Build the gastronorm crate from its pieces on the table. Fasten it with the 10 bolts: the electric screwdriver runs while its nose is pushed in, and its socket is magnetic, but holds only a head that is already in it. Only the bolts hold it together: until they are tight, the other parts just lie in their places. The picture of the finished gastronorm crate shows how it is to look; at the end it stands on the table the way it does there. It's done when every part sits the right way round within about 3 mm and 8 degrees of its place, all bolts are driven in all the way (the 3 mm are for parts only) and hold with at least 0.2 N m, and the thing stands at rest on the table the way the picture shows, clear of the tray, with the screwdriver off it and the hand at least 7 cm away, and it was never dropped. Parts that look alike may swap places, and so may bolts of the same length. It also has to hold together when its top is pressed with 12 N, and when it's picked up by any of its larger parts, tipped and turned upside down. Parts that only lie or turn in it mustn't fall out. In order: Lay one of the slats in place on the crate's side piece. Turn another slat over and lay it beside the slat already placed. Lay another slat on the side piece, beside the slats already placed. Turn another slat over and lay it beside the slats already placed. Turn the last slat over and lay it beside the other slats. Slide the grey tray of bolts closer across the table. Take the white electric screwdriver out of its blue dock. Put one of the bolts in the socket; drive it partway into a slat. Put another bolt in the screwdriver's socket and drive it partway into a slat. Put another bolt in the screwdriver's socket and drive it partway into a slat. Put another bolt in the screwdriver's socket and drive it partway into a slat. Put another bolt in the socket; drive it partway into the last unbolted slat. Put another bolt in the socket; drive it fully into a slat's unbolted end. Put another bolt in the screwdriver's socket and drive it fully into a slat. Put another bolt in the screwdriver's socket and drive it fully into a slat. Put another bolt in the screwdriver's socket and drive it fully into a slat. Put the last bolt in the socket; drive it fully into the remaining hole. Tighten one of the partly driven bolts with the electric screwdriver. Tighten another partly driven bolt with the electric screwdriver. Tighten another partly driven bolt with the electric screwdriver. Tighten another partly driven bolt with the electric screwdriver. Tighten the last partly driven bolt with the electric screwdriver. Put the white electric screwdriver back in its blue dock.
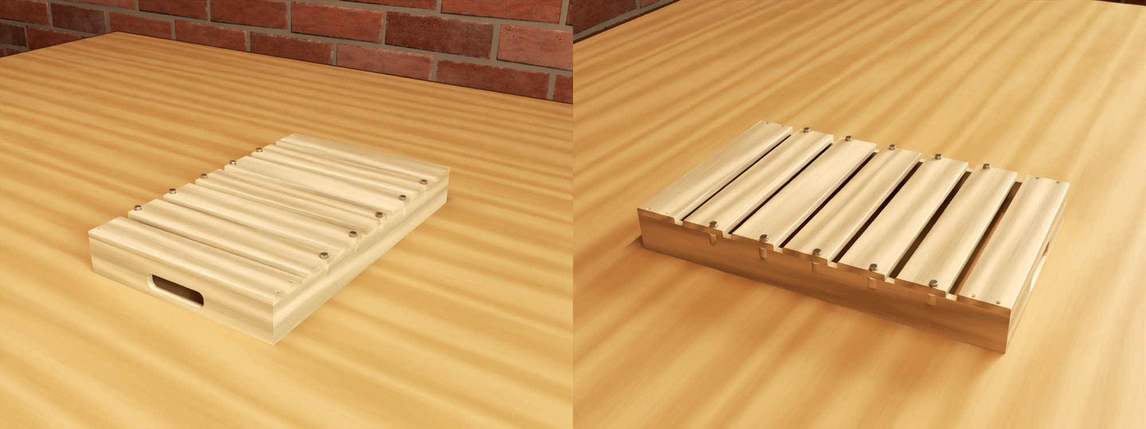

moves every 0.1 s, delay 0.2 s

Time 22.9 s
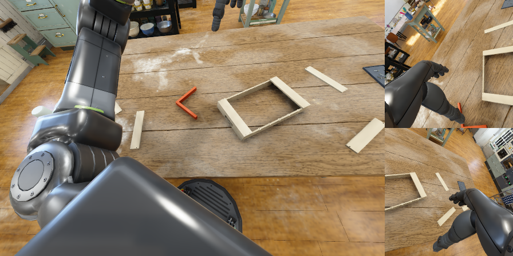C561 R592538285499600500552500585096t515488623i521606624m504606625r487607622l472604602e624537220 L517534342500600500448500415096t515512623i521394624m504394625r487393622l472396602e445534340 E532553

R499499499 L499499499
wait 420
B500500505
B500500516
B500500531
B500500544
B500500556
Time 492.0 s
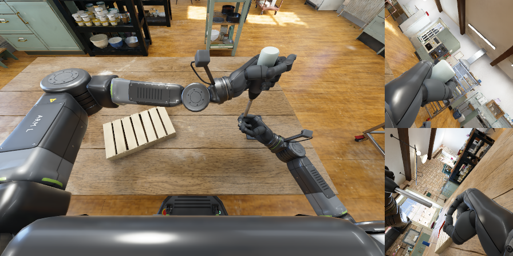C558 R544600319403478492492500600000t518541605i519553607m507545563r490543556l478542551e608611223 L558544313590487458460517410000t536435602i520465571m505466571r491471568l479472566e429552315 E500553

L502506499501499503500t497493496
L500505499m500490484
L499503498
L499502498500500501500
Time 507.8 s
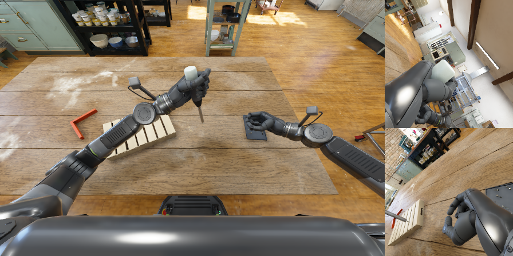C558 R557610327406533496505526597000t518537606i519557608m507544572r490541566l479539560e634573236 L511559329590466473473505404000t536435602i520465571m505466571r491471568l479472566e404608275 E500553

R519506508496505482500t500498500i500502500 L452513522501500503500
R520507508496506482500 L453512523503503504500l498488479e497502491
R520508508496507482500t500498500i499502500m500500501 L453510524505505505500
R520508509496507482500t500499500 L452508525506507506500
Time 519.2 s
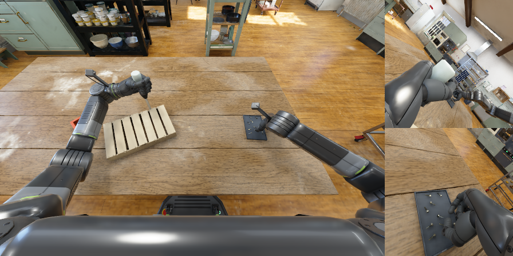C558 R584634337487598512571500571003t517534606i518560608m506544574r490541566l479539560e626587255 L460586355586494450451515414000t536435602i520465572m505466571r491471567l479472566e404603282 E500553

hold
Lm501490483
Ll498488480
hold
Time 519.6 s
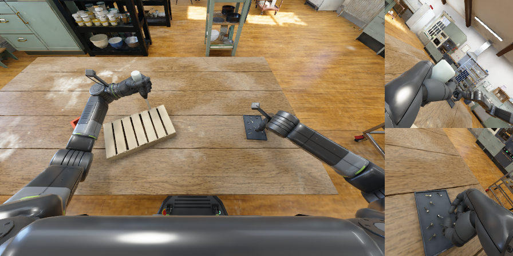C558 R584634337487598512571500571003t517534606i518560608m506544574r490541566l479539560e626587255 L460586355586494450451515414000t536435602i520465572m506466571r491471567l479472566e404603282 E500553

hold
hold
Lm500490483
Ll499487480
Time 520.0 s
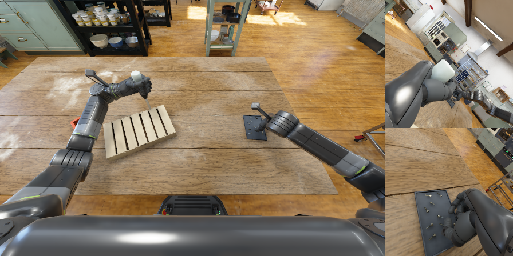C558 R584634337487598512571500571003t517534606i518560608m506544574r490541566l479539560e626587254 L460586355586494450451515414000t536435602i520465572m506466571r491471567l479472566e404603281 E500553

hold
hold
hold
Lm499490483
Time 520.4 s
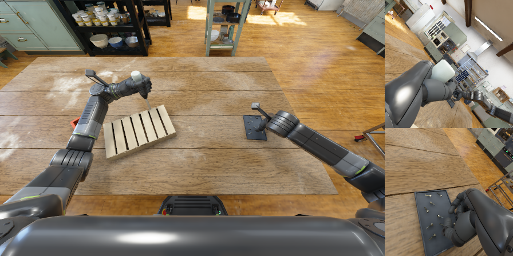C558 R584634337487598512571500571003t517534606i518560608m506544574r490541566l479539560e626587254 L460586355586494450451515414000t536435602i520465572m506466571r491471567l479472566e404603281 E500553

hold
Ll499487480
Lt497494496
hold
hold
Li501491482
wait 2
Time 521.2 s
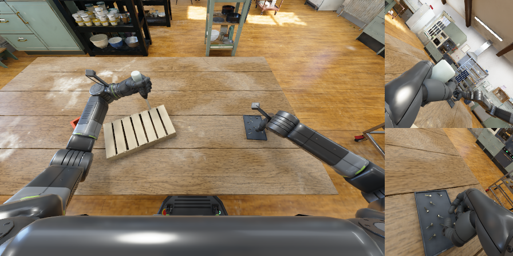C558 R584634337487598512571500571003t517534606i518560608m506544574r490541566l479539560e626587254 L460586355586494450451515414000t536434601i520465572m505466571r491471567l479472566e404603281 E500553

hold
Ll499488480
Li502491482m500490483
hold
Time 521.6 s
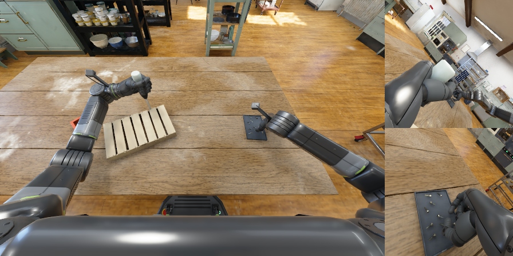C558 R584634337487598512571500571003t517534606i518560608m506544574r490541566l479539560e626587254 L460587355586494450451515414000t536434601i520465572m505466571r491471567l479472566e404603281 E500553

Lr499486485
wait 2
Lt498495497
L500501499
L500501498500500499500
L500501496501500500500
L500501494503500500500r498486486
L502502490506501501500
L503504486509500503500
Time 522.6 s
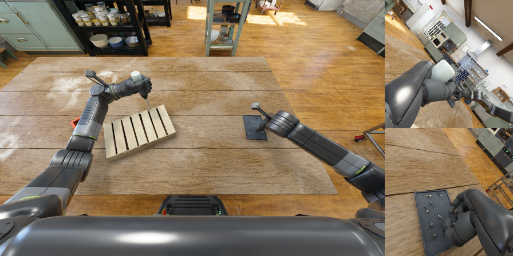C558 R584634337487598512571500571003t517534606i518560608m506544574r490541566l479539560e626587254 L460587354586496450451516414000t536435602i520465571m505466571r491471567l479472566e404603281 E500553

L505506481512500504500l498488480
L507508477515500505500
L508510475516500506500t498494497e493508482
L509512475517500506500m501490483
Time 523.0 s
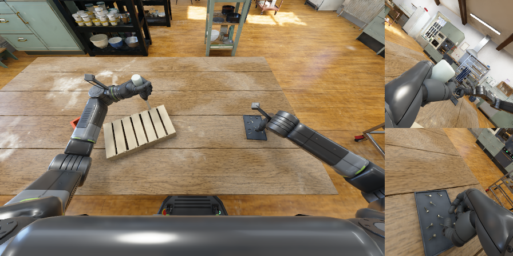C558 R584634337487598512571500571003t517534606i518560608m506544574r490541566l479539560e626587254 L462589348586507450450526418000t536435602i520465571m505466571r491471567l479472566e402606276 E500553

L508511478516500505500
L506509482513500504500l499487480
L504502487509500503500
L503496490505500502500
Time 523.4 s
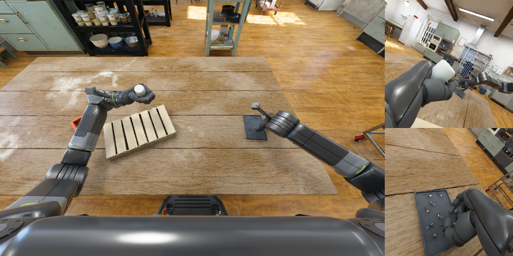C558 R584634337487598512571500571003t517534606i518560608m506544574r490541566l479539560e626587254 L465595339585526454447540425000t536435602i520465572m506466571r491471567l479472566e401609269 E500553

L501493493503501501500
L501493496m500490483
L500493498l500487480
Ll499487480
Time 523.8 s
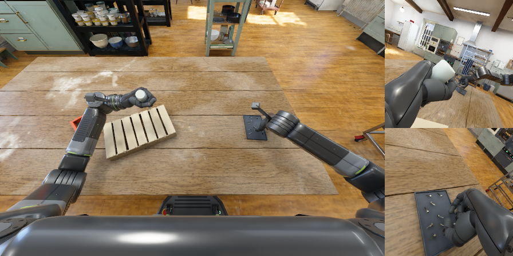C558 R584634337487598512571500571003t517534606i518560608m506544574r490541566l479539560e626587254 L466594335584530455446544428000t536435602i520465571m506466571r491471567l479472566e400609267 E500553

Li502491482
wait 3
Lt498493496m499490484
hold
hold
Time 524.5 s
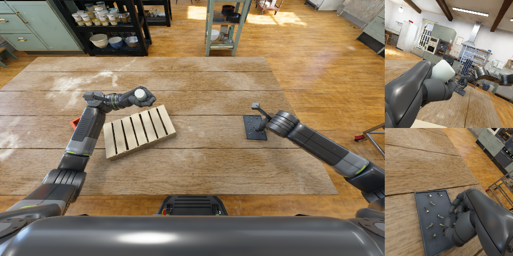C558 R584634337487598512571500571003t517534606i518560608m506544574r490541566l479539560e626587254 L466593335584530455446544429000t536435602i520465571m506466571r491471567l479472566e400609267 E500553

hold
hold
Lt498493495
hold
Lm500490483
hold
hold
hold
Ll498488480
Lt498494496
hold
hold
hold
hold
Lt498494497l499487480
hold
hold
Lm501490483
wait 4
Lm500490483
hold
Ll499487480
hold
Lt497494496
hold
hold
R499499500
R498501501 Lm499490483
R497503502
R497507503
R496509503
R496510502
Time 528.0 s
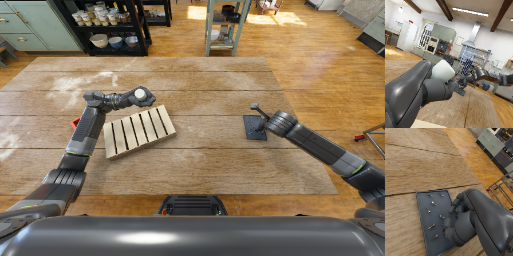C558 R583636338487598512571500571003t517534606i518560608m506544574r490541566l479539560e625589255 L466593335584530455446544429000t536435602i520465572m505466571r491471567l479472566e400609267 E500553

R497509502
R498508501
R499506500 Lm500490483
R500503499
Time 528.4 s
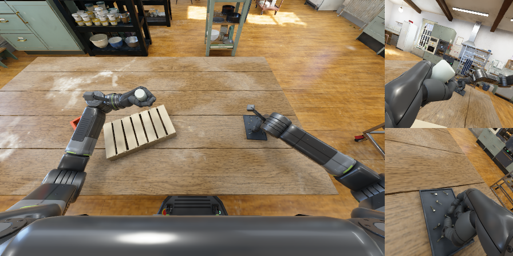C558 R582640339487598512571501571003t517534606i518560608m506544574r490541566l479539560e623591256 L466593335584530455446544429000t536435602i520465572m505466571r491471567l479472566e400609267 E500553

hold
hold
Rt500499501
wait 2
R500502499
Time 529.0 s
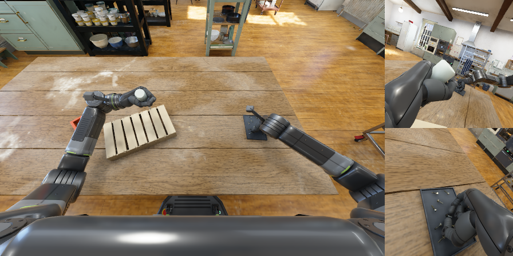C558 R582641339487598513571500571003t518534606i518560608m506544574r490541566l479539560e623591256 L466593335584530455446544429000t536435602i520465571m505466571r491471567l479472566e400609267 E500553

Ri500501501 Lr499486486
R500501499i500500501
Rt500501500i500499500 Lt498495497
Rt500503499i500497499m500500498r500500498l500500498
Rt501506497i501494497m500500497r500500497
Rm500500497l501500497 Lm501490483
R500501499t500504499m500500497r500500497l501500497
Ri500498500m500500497r500500497
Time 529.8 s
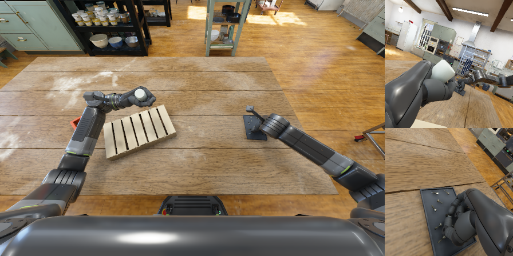C558 R582641339487598512571500571000t518538604i519556606m506544572r490541564l479539558e623592256 L466593335584530455446544429000t536435602i520465571m505466571r492471567l479472566e400609267 E500553

R500500499t500502500m500500497l500500498 Ll499487481
Rm500500497r500500497l500500498 Lr498486486
R500501499t500501500m500500497l500500498 Lm500490483
Rm500500497r500501497l500500498
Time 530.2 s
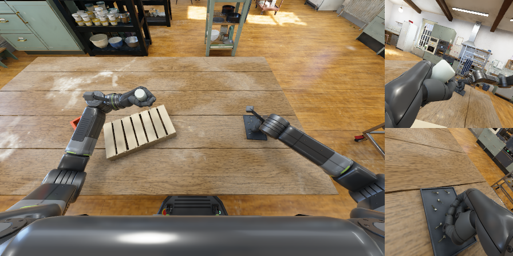C558 R582641339487598512571500571000t518540604i519554606m506544568r490541561l479539555e623592256 L466593335584530455446544429000t536435602i520465571m506466571r492471567l479472566e400609267 E500553

Rt500503500i500497500m500500497l500501498 Lt498494497
R500502499t500503499
Ri501496499m500501498r499501498
R500502499t500504499l500501499 Ll498488480
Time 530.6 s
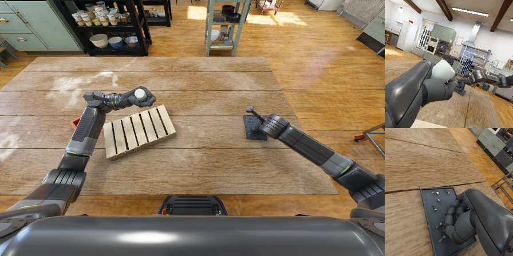C558 R582641339487598513571500571000t518540604i519554606m506544565r490541558l479540553e623592256 L466593335584530455446544429000t536435602i520465571m506466571r491471567l479472566e400609267 E500553

R500501499
Rr500501499 Lm499490483
Rl500501499
Rt500504498
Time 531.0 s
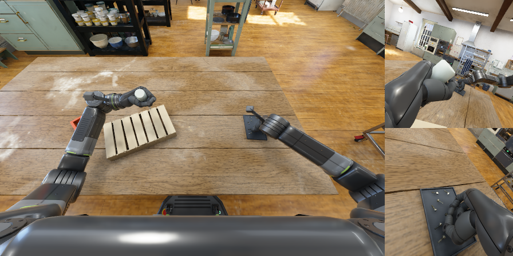C558 R582641339487598513571500571000t518541605i520554606m506545563r490542556l478541551e623592256 L466593335584530455446544429000t536435602i520465572m506466571r491471567l479472566e400609267 E500553

hold
hold
Ll499487480
hold
Lt498493496m500490483
hold
hold
hold
Lt498493495
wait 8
Lt497494496m501490483
hold
hold
hold
hold
Lm500490483
Lt498495497
hold
hold
hold
hold
hold
L501498499500499501500
R500500499 L505495498499498501500m499490483
R500496499 L510490497498498501500
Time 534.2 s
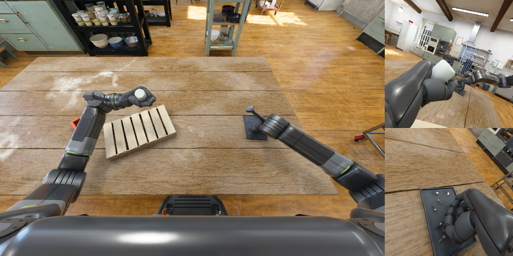C558 R582641339487598513571500571000t518541605i520554606m506545563r490543556l478542551e623592256 L466593335584530455446544429000t536435601i520465571m506466571r491471567l479472566e400609267 E500553

R499489499499500501500 L519483495495496500500t498495498
R498481499500499502500t500502499i500497499m500500501r500500501l500499501 L528477493492494499500
R494475499500497505500t501503499 L535472490490493498500
R490472498499495509500t501504498i500496498 L539469489490494497500
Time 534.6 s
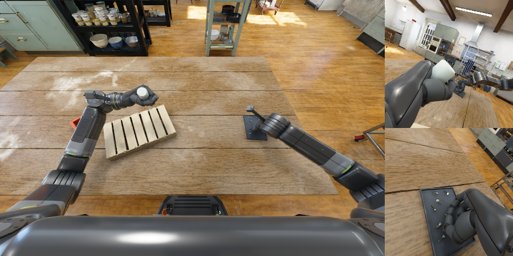C558 R582638339486598512571501571000t518541605i520554607m506545563r490543556l478542551e624590256 L472589334586527457449540424000t536435602i520465571m505466571r491471567l479472566e399610265 E500553

R486472497499493514500t501505498i501495498 L541467488491494496500l499487480
R484473497499492516500m500500499r500500499 L541467488492495494500m500490483
R482475498499492518500l501501499 L540468488493497492500t497494496
R481477498500492518500r500501499 L539468488493498490500
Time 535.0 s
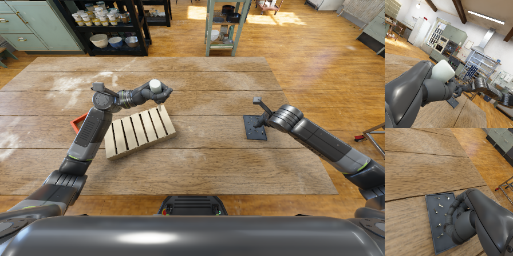C558 R577628338471595510564512576000t518541605i519553607m506545564r490543557l478541552e627585255 L489576330591517461458531415000t536435603i520465572m505466571r491471567l479472566e401610267 E500553

R481481498501492519500i500495497 L540469489494500490500e518502516
R481484498501492519500 L541470489495502489500
R482487499502493519500 L542470488496503489500
R482489498503494518500 L542471487496503490500
